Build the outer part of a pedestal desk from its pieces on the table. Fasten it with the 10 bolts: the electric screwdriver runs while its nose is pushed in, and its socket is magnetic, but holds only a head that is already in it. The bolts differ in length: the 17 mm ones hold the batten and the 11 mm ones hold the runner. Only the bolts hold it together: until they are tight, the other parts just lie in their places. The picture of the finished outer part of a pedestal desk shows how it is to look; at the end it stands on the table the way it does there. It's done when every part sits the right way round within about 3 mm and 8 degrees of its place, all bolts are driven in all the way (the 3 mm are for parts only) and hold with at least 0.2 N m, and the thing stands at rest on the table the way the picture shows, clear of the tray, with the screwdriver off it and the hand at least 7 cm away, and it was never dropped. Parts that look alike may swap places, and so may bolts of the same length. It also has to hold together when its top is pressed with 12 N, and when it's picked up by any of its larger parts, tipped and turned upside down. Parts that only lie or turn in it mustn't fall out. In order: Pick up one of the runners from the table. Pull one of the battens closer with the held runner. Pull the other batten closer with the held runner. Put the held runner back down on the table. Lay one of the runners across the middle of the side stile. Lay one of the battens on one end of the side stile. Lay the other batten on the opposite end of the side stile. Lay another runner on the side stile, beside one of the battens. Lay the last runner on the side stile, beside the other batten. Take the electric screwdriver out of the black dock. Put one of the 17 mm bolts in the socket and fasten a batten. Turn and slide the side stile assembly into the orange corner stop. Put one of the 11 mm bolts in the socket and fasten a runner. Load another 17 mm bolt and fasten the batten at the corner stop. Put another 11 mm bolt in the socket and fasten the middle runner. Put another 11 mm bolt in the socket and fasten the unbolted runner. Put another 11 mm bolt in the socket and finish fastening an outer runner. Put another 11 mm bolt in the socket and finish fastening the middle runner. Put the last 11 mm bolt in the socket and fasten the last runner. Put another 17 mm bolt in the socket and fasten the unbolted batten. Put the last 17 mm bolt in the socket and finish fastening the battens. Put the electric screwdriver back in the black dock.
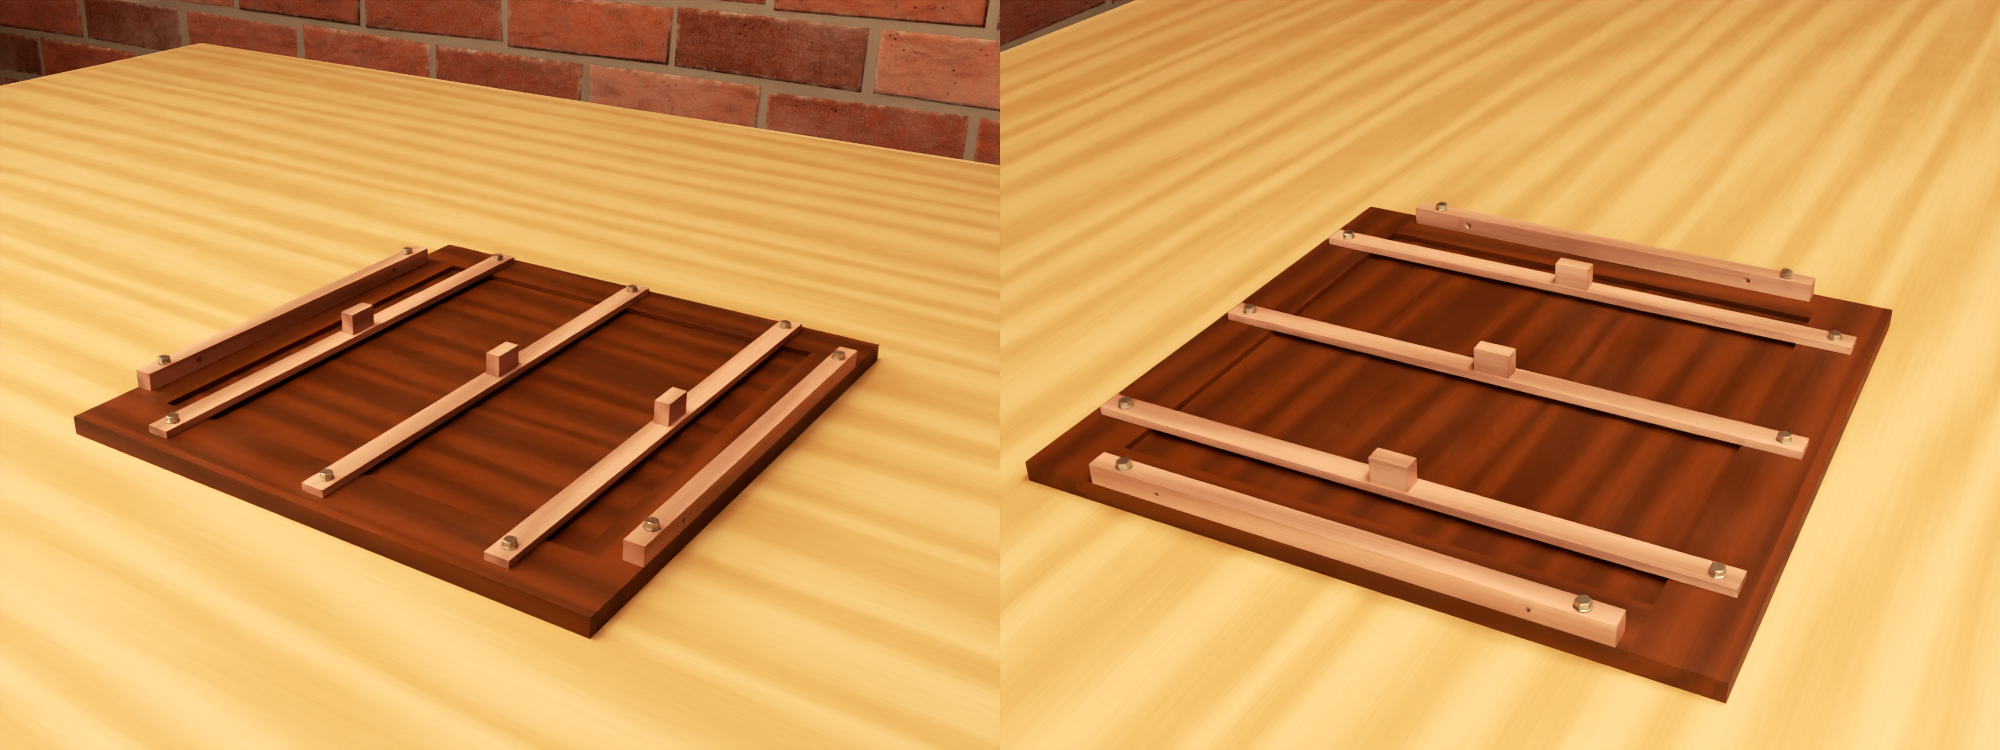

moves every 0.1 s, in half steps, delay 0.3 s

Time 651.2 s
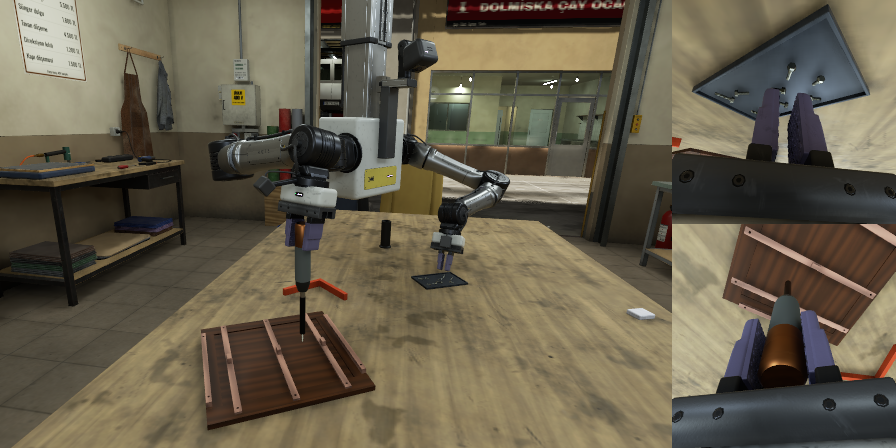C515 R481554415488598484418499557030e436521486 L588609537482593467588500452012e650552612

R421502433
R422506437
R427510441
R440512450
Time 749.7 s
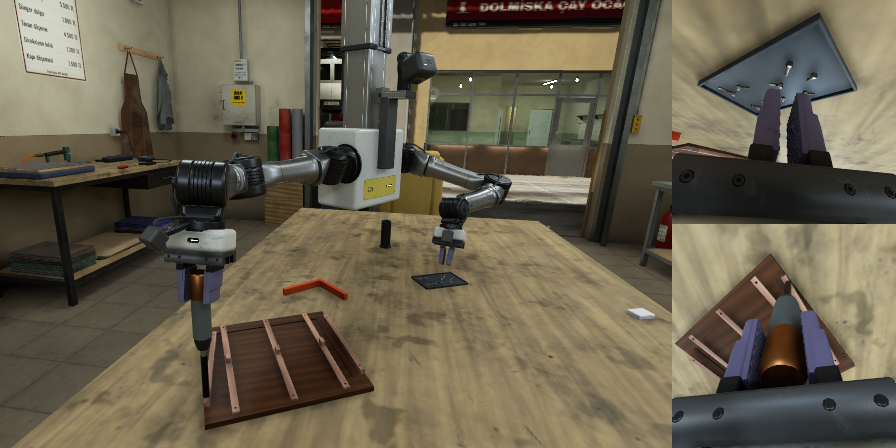C515 R447567389495598479401498516030e445531480 L590605540483593466589500454010e654554614

R553510494505500534500
R552514493505498534500
R552518493506498535500
R552522493506500535500
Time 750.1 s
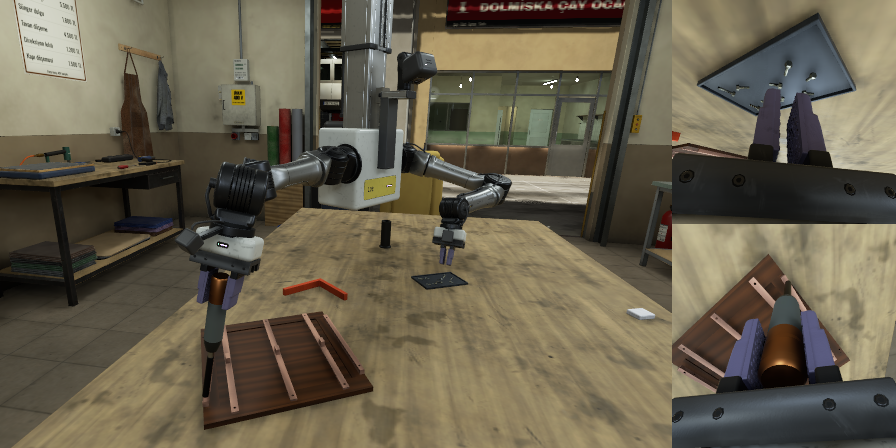C515 R457568387474595483404476515030e453534475 L590605540483593466589499454010e654554614

R552524493505500534500
R537510495504500522500
R515492498
R499484499
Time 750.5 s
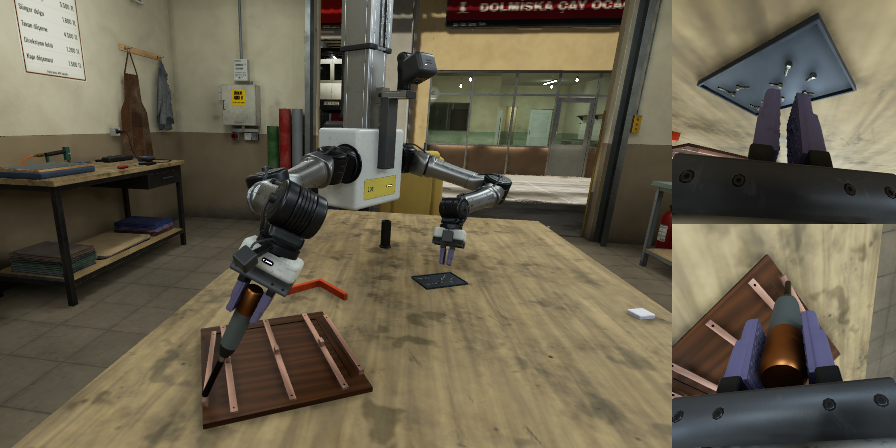C515 R467572386450585486414451513030e466538470 L590605540483593466589499454010e654554614

hold
R501498499499500501500
hold
hold
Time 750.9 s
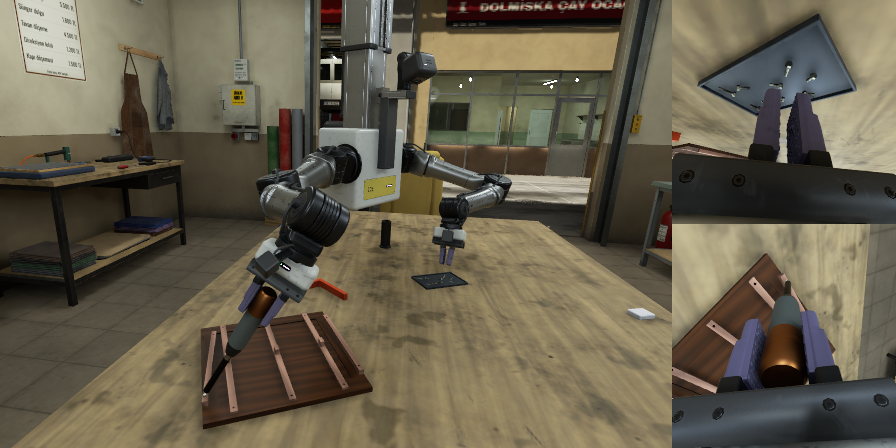C515 R469571386447584487415449513030e469538470 L590605540483592466589500454010e654554614

hold
hold
R500498500
hold
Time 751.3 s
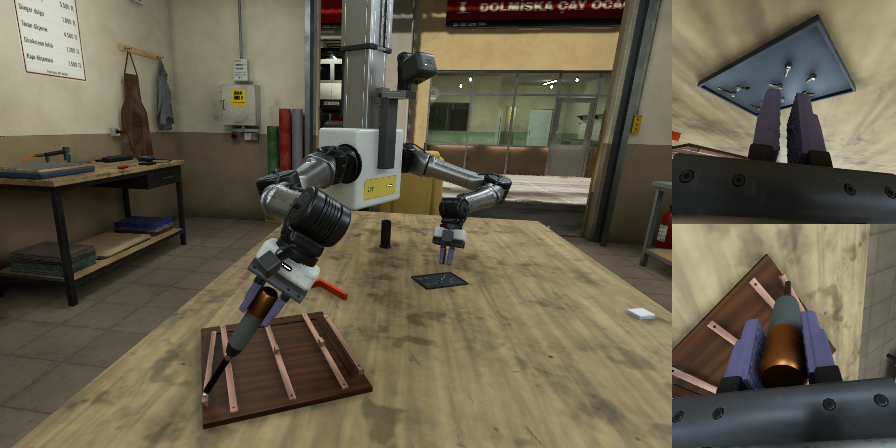C515 R469571386447584487415448513030e469538469 L590605540483593466589500454010e654554614

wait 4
R500492500 L503496500500498500500
R500484500 L504490501501496501500
R509474502 L513484506503490503500
R519468506499502499500 L526482513506482505505
R535466518498504496500 L548484521509470508500
